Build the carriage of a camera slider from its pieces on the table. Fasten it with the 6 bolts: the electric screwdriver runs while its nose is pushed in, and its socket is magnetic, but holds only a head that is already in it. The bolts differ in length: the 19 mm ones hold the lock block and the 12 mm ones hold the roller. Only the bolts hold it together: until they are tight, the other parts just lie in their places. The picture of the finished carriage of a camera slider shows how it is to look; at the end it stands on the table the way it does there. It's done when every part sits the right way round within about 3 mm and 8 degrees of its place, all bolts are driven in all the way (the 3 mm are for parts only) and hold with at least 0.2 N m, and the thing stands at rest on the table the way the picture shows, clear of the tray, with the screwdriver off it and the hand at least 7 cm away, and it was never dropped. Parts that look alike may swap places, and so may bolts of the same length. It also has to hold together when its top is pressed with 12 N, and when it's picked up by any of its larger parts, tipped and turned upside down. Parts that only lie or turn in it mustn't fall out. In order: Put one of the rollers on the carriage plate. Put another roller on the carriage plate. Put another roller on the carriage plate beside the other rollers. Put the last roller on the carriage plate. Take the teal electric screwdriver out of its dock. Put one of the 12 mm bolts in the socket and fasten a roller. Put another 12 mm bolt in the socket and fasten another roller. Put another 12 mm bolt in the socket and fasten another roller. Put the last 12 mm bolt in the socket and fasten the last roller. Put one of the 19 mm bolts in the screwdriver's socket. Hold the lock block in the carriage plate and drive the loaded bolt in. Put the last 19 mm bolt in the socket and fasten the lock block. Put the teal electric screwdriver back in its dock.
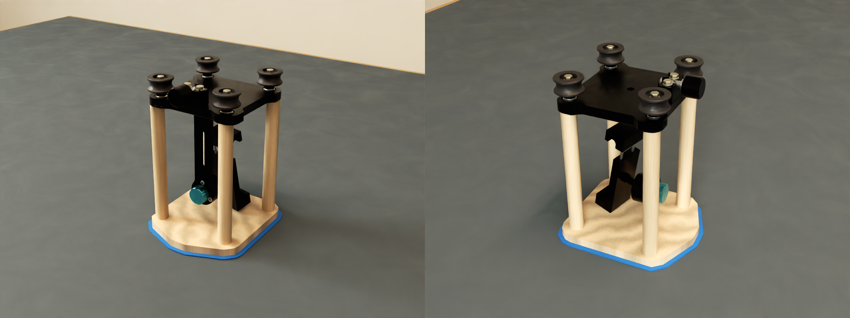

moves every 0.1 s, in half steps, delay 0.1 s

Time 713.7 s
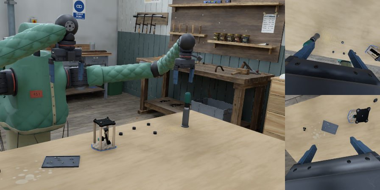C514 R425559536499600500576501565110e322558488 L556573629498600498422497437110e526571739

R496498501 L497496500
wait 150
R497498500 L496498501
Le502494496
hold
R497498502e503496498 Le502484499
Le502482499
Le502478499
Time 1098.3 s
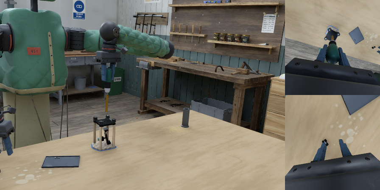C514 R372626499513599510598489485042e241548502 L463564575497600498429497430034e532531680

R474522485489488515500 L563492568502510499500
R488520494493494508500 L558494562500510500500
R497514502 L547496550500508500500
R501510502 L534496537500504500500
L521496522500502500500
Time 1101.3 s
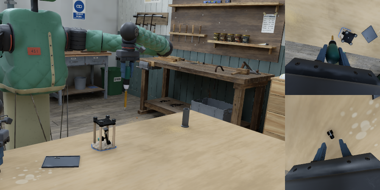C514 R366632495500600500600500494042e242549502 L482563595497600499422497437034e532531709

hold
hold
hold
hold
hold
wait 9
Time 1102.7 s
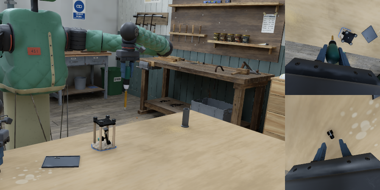C514 R366632495500600500600500494042e242549502 L482563595497600499422497437034e532531709

hold
hold
hold
hold
hold
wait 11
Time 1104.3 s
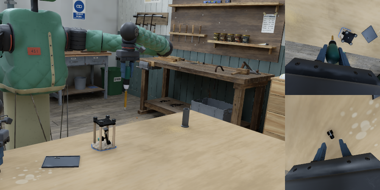C514 R366632495500600500600500494042e242549502 L482563595497600499422497437034e532531709

hold
hold
hold
hold
hold
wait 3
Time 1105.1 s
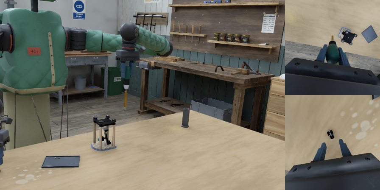C514 R366632495500600500600500494042e242549502 L482563595497600499422497437034e532531709

hold
hold
hold
hold
hold
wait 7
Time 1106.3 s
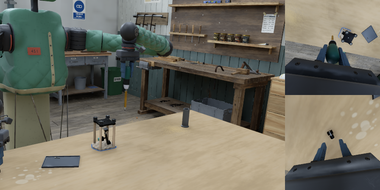C514 R366632495500600500600500494042e242549502 L482563595497600499422497437034e532531709

hold
hold
hold
hold
hold
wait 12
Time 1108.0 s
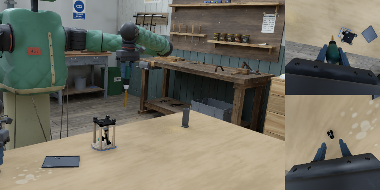C514 R366632495500600500600500494042e242549502 L482563595497600499422497437034e532531709

hold
hold
hold
hold
hold
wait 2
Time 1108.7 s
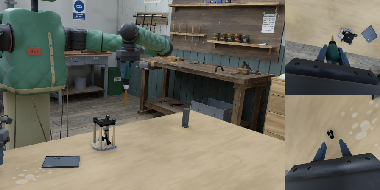C514 R366632495500600500600500494042e242549502 L482563595497600499422497437034e532531709

hold
hold
hold
hold
hold
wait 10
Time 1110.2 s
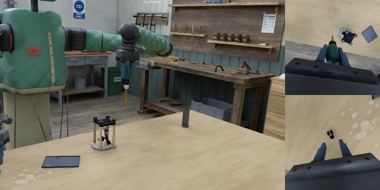C514 R366632495500600500600500494042e242549502 L482563595497600499422497437034e532531709

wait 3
R498498501500500500503
R500498503500504497500
R500496503502512493500
R500498503505524486500
R499500506507536480495
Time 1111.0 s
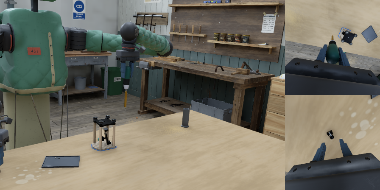C514 R366632495502600501599498490045e241549502 L482563595497600499422497437034e532531709

R500502507513548473500
R500502507518556467500
R502504509524560465500
R502502509528562464500
R502502509532560466500
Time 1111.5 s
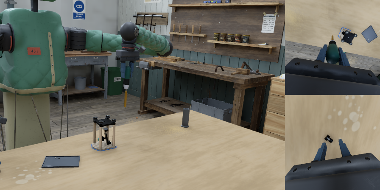C514 R366634496525596507585481452040e229547509 L482563595497600499422497437034e532531709

R502502509536556468500
R502502509542554469500
R502502509545552470500
R502504509544546472500
R500506507539536476500
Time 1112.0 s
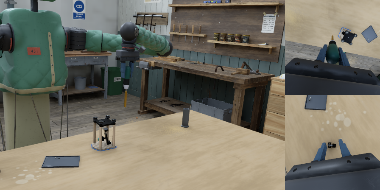C514 R367635498561578515536490407040e219544516 L482563595497600499422497437034e532531709

R502512506531526482500
R501518504522518489500
R501522504511510495500
R501520504
R501514502
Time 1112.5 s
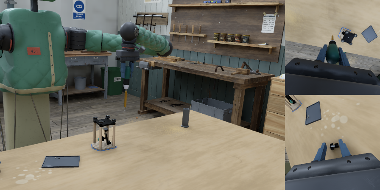C514 R367640499575564518514512402040e217546518 L482563595497600499422497437034e532532709

R498506501e511506492
R500502503
R500498503500500500460
hold
hold
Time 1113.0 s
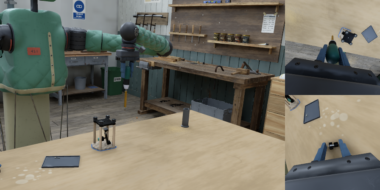C514 R367643499575564518514512402040e218547518 L482563595497600499422497437034e532532709

R501496502
hold
hold
hold
hold
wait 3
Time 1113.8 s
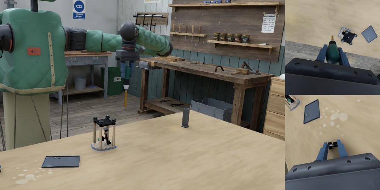C514 R367643499575564518514512402030e218547518 L482563595497600499422497437034e532532709

hold
hold
hold
hold
hold
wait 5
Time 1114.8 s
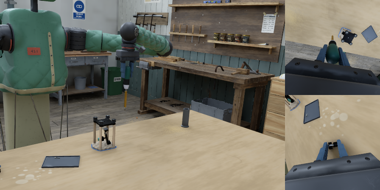C514 R367643499575564518514512402030e218547518 L482563595497600499422497437034e532532709

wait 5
R500494503
R500492503
R500486503
R500478503
R505472506
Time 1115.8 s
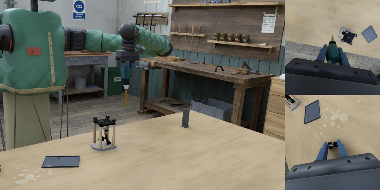C514 R367641499575564518514512402030e218546518 L482563595497600499422497437034e532532709

R514468512501502504500
R524466522502506513500
R536466533503510520500
R546470543503512525500
R554472547504514529500
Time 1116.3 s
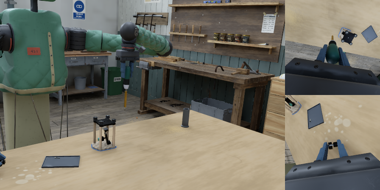C514 R372634503570570516509514401030e219545516 L482563595497600499422497437034e532532709

R562472551502518533500
R567470555502522536500
R574466560501524539500e621544438
R573466563500526540500
R573468566497526540500
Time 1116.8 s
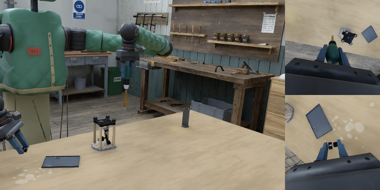C514 R389626517547588507486516402030e240553504 L482563595497600499422497437034e532531709

R573470568493528535500e667538447
R575466572490530530500
R575466572487530519500
R573470573480528507500
R574472570475528493500e642528495
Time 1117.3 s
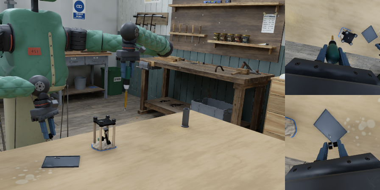C514 R407619532522597493460503408030e282563492 L482563595497600499422497437034e532531709

R574470567473528483500
R575470564471526477500
R573470566471526474500
R572468564474526472500e638496515
R572466564473524470500e652444510
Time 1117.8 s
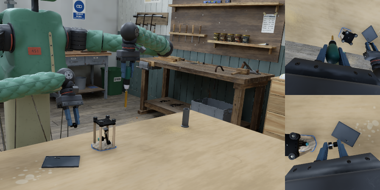C514 R430610552529588461434488425030e319571494 L482563595497600499422497437034e532531709

R572468561473522470500e655424515
R564474557477518472500e642426525
R546488543483514477500e608440525
R531498529488510484500e578452522
R516506515494504492500e548466514
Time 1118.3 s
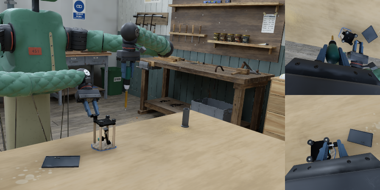C514 R449604568539567437419493442030e357554499 L482563595497600498422497437034e532531708

R506512508498502497500e526476508
R500512503e514480502
R497508502e511478502
R497506502
hold
